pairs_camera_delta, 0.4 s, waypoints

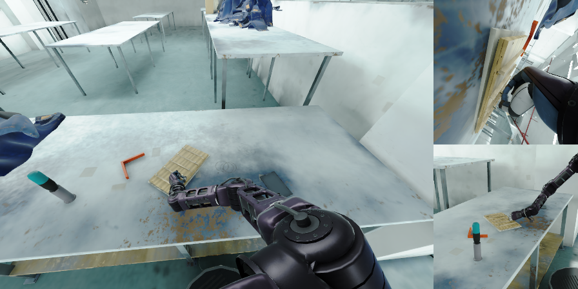R -176 161 772, 38 -30 88, -92 -19 33, 0, tips 14 33 91, 16 44 92, 6 37 60, -8 34 54, -17 33 48. Base. Head -34 44. Camera 693, 0 -71 -70

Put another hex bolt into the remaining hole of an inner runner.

position x=+0 y=+3 z=+1 rotation rx=-0.1 ry=+0.0 rz=+0.0 thumb thumb_x=+0 thumb_y=+1 thumb_z=-1 index index_x=+0 index_y=-1 index_z=-1 middle middle_x=+0 middle_y=+0 middle_z=-1 ring ring_x=+0 ring_y=+0 ring_z=-1 little little_x=+0 little_y=+0 little_z=+0 | base forward=+0 left=+0 turn_left=+0.0
